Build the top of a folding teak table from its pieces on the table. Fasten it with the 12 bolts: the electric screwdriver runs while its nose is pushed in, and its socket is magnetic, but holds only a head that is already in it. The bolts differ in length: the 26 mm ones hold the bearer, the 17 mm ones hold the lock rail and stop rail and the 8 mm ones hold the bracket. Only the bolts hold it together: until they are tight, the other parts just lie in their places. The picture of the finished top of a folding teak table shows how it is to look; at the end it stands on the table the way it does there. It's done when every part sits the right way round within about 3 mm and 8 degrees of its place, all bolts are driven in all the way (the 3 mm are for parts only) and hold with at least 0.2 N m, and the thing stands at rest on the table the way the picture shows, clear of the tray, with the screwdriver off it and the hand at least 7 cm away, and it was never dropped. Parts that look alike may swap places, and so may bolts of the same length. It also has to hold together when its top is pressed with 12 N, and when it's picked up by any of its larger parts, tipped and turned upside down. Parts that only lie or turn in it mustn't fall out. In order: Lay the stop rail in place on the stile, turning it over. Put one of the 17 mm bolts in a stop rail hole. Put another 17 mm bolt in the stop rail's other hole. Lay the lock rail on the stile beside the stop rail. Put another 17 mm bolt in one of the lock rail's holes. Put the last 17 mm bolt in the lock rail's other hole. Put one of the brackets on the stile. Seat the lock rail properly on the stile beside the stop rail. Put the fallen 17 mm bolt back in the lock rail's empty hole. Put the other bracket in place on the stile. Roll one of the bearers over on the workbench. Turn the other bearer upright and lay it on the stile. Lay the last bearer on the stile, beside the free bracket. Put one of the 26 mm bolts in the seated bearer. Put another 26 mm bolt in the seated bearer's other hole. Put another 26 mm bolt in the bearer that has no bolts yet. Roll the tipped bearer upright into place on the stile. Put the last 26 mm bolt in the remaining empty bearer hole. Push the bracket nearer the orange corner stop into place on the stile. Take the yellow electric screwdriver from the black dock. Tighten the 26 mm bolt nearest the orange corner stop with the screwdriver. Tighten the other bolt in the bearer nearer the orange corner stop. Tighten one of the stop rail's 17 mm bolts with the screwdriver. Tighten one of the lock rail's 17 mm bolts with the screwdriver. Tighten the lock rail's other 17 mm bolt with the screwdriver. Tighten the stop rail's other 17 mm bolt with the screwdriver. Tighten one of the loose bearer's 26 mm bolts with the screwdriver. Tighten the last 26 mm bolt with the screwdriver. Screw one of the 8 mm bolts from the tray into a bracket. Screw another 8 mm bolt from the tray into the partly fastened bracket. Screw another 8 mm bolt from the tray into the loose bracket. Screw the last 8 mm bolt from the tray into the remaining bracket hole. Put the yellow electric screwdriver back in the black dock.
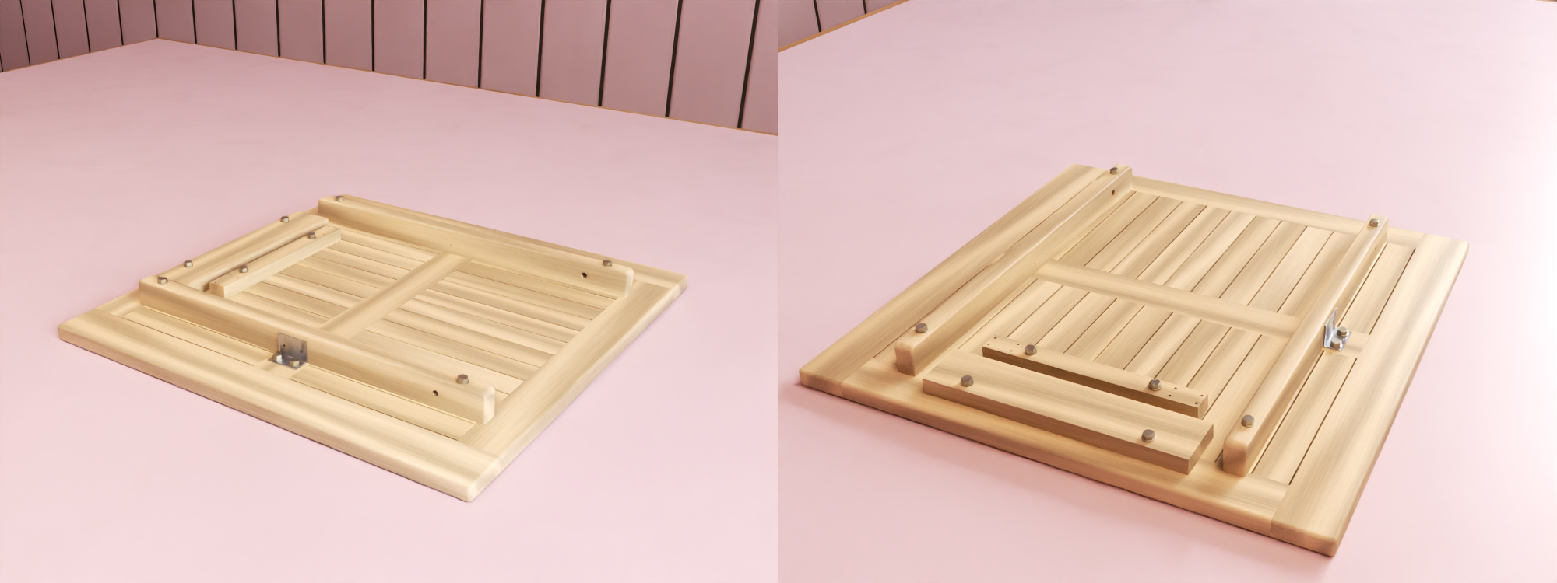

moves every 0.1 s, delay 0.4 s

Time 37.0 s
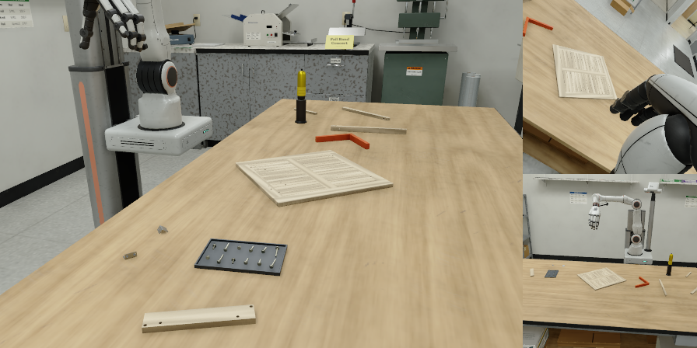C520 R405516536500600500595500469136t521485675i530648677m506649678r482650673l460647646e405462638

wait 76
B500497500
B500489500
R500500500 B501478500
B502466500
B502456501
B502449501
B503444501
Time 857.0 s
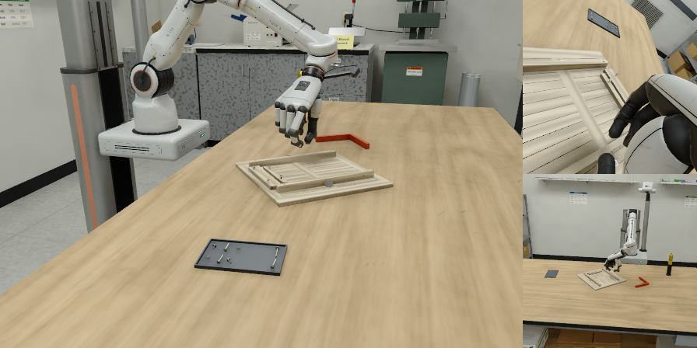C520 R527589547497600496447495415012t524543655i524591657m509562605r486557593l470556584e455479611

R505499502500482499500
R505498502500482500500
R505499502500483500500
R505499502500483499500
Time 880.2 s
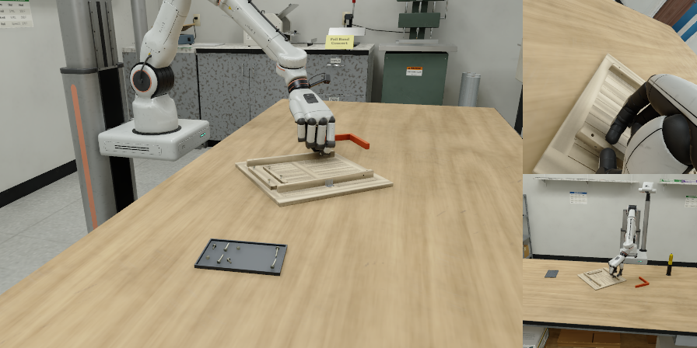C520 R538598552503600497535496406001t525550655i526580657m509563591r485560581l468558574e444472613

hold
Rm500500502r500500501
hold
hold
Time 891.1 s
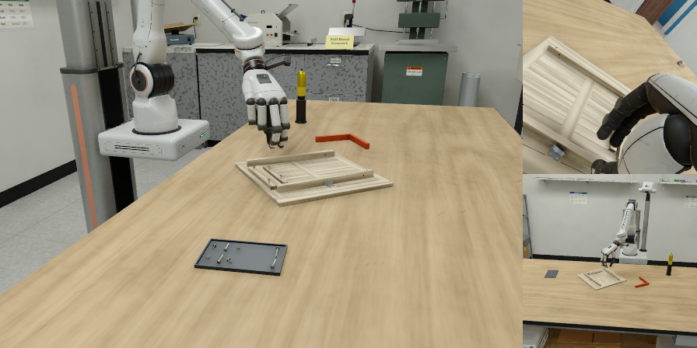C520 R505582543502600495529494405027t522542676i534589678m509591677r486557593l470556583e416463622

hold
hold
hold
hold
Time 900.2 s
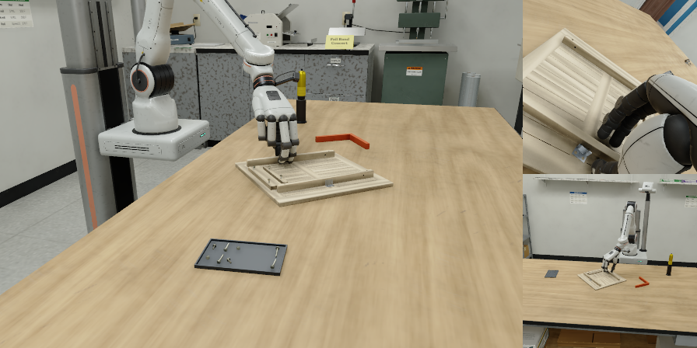C520 R511594545501600494529494405028t521542676i534591678m509591678r486557594l470556584e427465617

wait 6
Rt500501500
Rt500502500i500498500m500498500
Rt500505500i500495500m500495500
Rm500495500
Ri500495500m500495500
Rt500504500i500495500m500495500
Ri500495500m500495500
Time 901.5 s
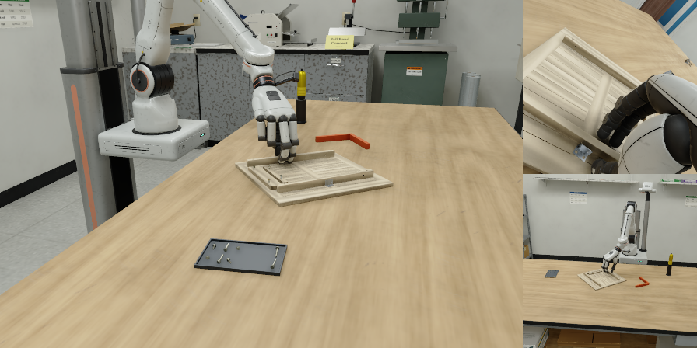C520 R511594545501600494529494405028t522542676i534591678m509591678r486557594l470556584e427465617

Rt500503500i500495500m500495500
R500500499t500504500i500495500m500495500
Ri500495500m500495500
Rt500499500i500494500m500494500
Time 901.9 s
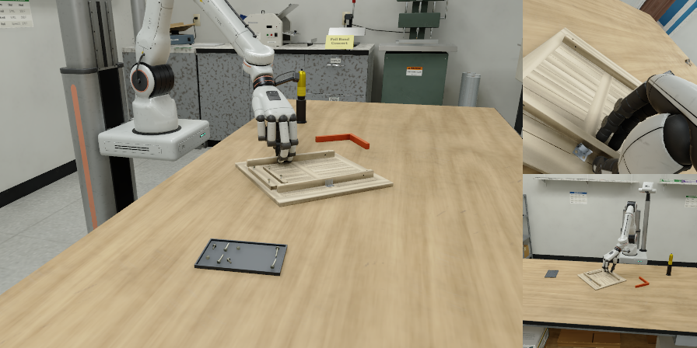C520 R511594545501600494529494405018t522546676i534586678m509585678r486557594l470556584e427465617

Rt500501499i500498499m500498499
Rt500506499i499497499m500497499r500500498l500500499
Rt500511498i499496498m500497498r500500496l500500496
Rr500500496l501500496
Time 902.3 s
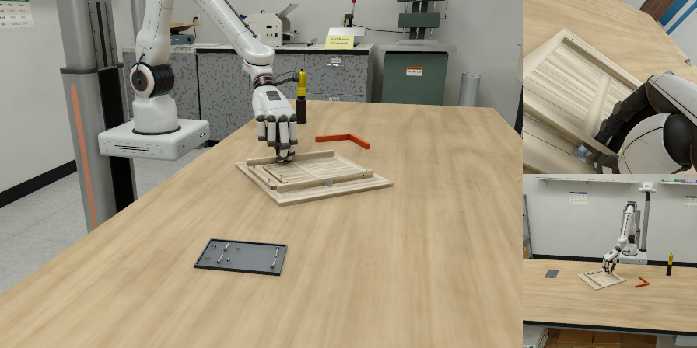C520 R511594545501600494529494405008t522550677i534579678m509579678r486557594l470556584e427465617

Rm499496498r500500496l501501496
Rt501508498i499496499r500500496l501501496
Rr500500496
Rr500501496l500500497
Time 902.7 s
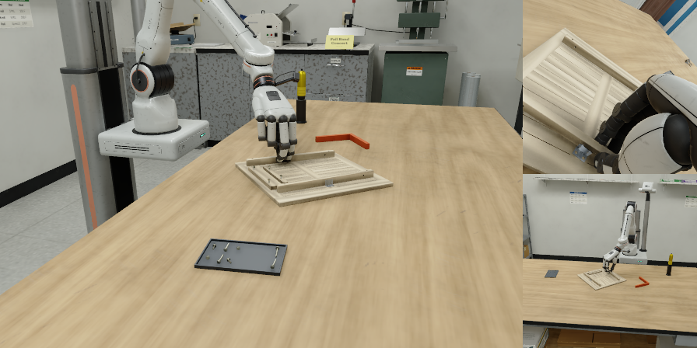C520 R511594545501600494529494405003t522552676i533576678m509576678r486557592l470556583e427465617

R499499501r500501496l500501497
R500498500i499495498m500495498r500501496l500501497
R500497500r499501496l500501497
R500497500l499501498
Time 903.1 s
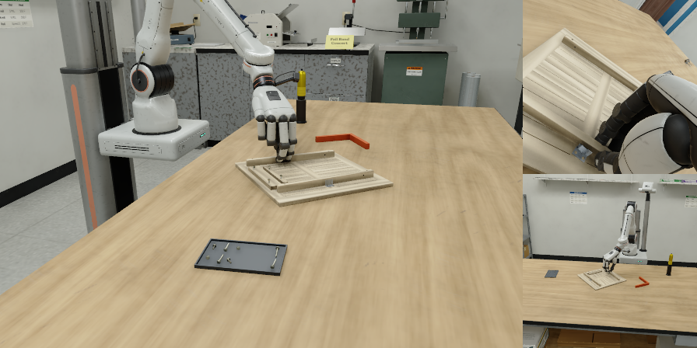C520 R511594544501600494529494405001t521554676i534576678m508576678r486557587l471557578e427465617

R499496500r499502498
R499496500l499501499
R500496500r500502499l500501499
R500497500
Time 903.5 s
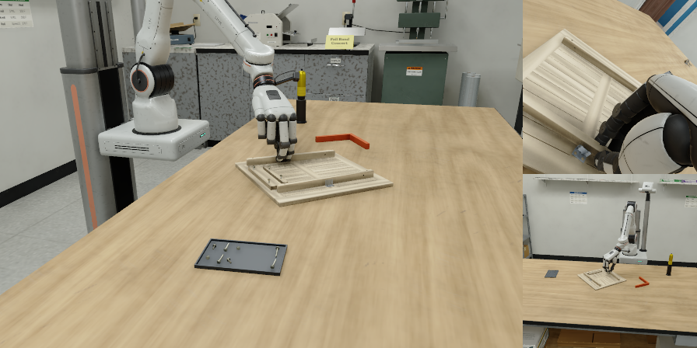C520 R511594545501600494529494405001t522553676i534575678m509575678r486559582l471558574e426465617

hold
hold
hold
hold
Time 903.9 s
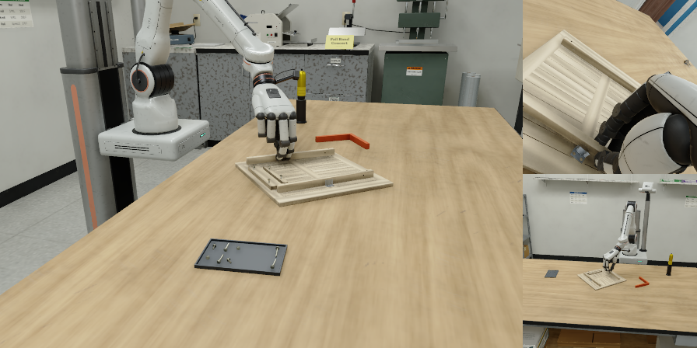C520 R511592545501600494529494405001t522553677i534575678m509575678r485561580l469559572e426465617

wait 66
R500499498501497500500
R501499496501495500500
R502499495500495500500
R502500496500495500500
hold
R499500500
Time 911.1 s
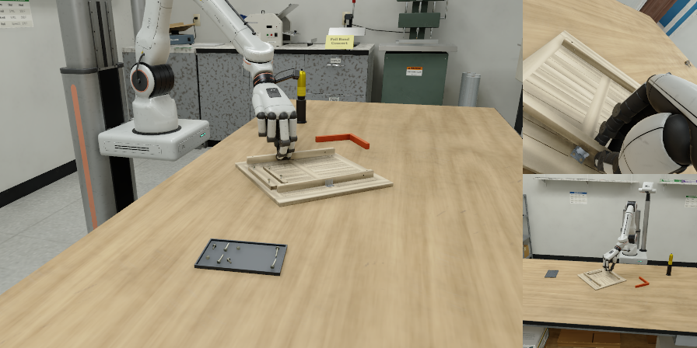C520 R512592544501600495531494405001t522553677i534575678m509575678r485561579l470559572e425465617

hold
R499500500
hold
hold
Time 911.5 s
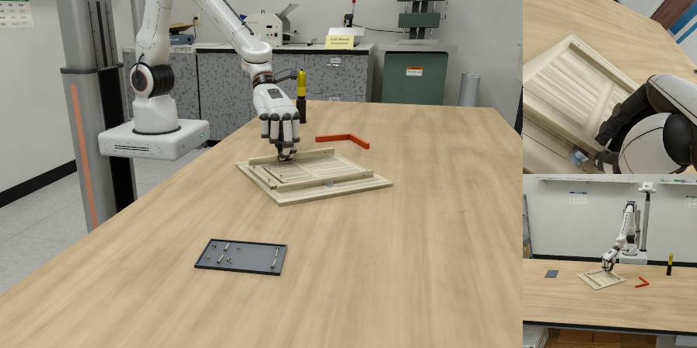C520 R513592543501600495537495407001t522553677i534575678m509575678r485561579l470559572e425465616

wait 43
R500500500500499500500
hold
R499500500
R499500500
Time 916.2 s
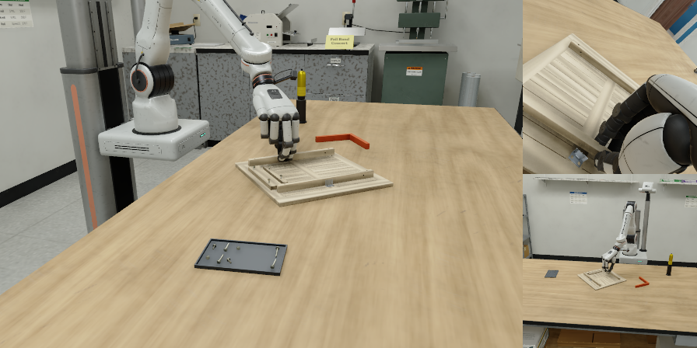C520 R512593543501600495537495407001t522553677i534575678m509575678r485561579l470559572e425465616

hold
hold
hold
hold
hold
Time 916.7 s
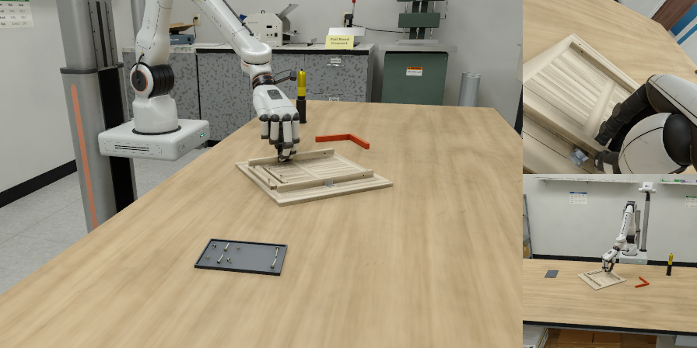C520 R512593543501600495538495408001t522553677i534575678m509575678r485561579l470559572e426465616

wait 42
R499500501500500499500
hold
R499500500499500499500
R500500500
hold
R499500500
R499500500
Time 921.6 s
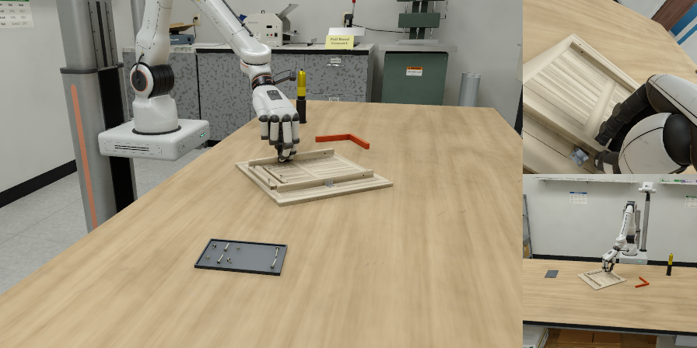C520 R512593543502600495538495408001t522553677i534575678m509575678r485561579l470559572e425465616

hold
R499500501
hold
hold
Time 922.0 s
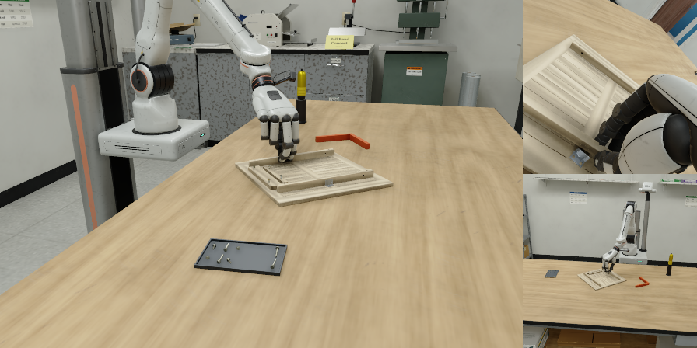C520 R513594543503600494538494408001t522553677i534575678m509575678r485561579l470559572e426465616

Rt500509497
R499500499
hold
R500500500
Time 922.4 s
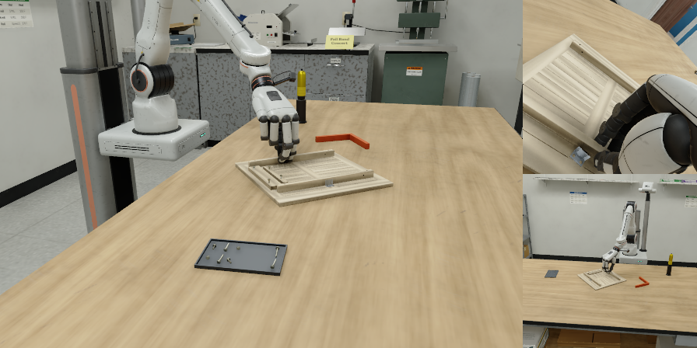C520 R512594543503600494538494408001t522553677i534575678m509575678r485561579l469559572e426465616

hold
hold
R500500501
R499501501
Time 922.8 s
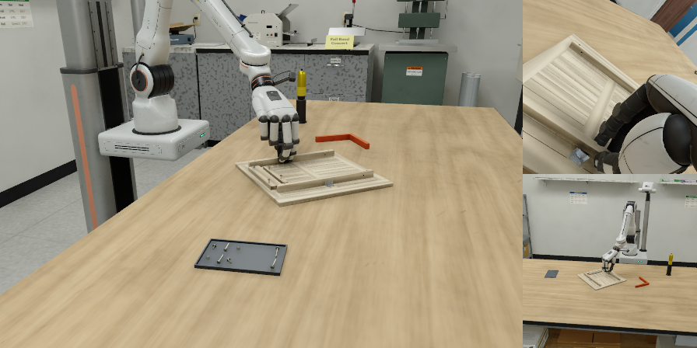C520 R512594542503600494538494408002t522553676i534575678m509575678r486561579l469559572e426465616

hold
hold
R500501500
hold
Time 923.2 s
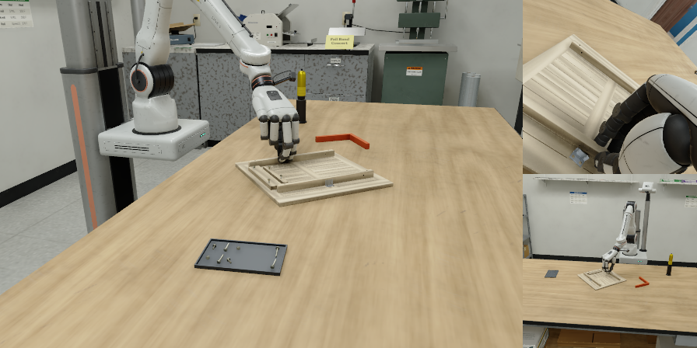C520 R513593543503600494538494408001t521553676i534575678m509575678r486561579l469559572e426465616

hold
hold
hold
hold
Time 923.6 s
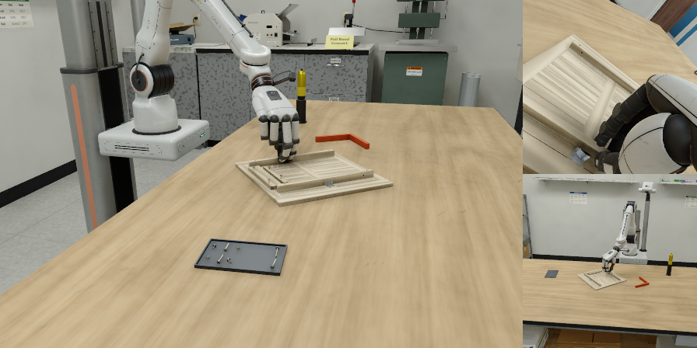C520 R512594543503600494538494408001t521553676i534575678m509575678r485561579l469559572e426465616

hold
hold
hold
Rt501508498i499496499
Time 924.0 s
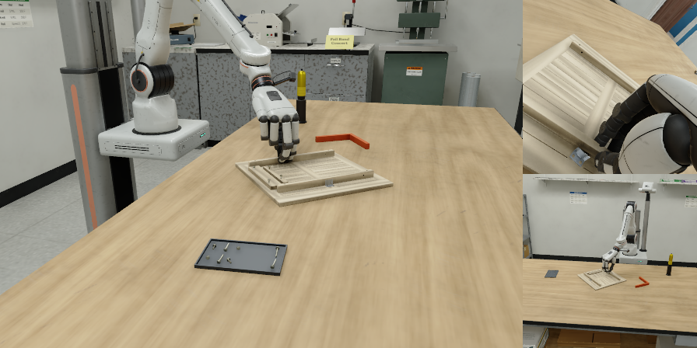C520 R512594543503600494538494408001t521553676i534575678m509575678r485561579l469559572e426465616

Rt500503499i500498499m500498499
Rt500499500i500501500m500501500
hold
Rt500498500i500503500m500503500r500500501l500500501
Rt500498500i500503500m500503500
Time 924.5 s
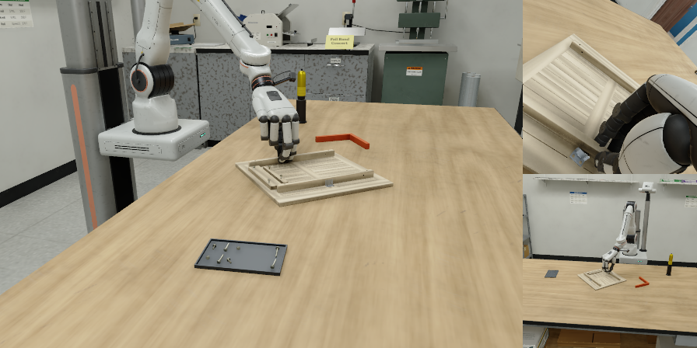C520 R512594543503600494538494408001t521553676i534575678m509575678r485561580l469559572e426465616

Rt500496500i500506500m500506500r500499501l500499501
Rt500492500i500511500m500511500r500498506l501498505
Rt500494500r500496509l501497508
Rt500497500r500497509l501497508
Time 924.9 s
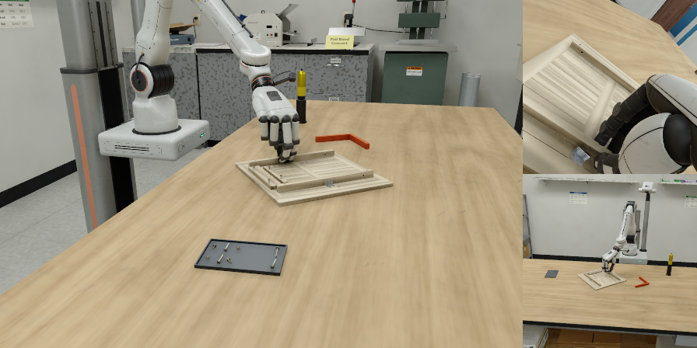C520 R512594543503600494538494408005t521551676i534577678m509577678r485561580l469559572e426465616

Rr500498507l500499506
Rr500500505l500500504
hold
hold
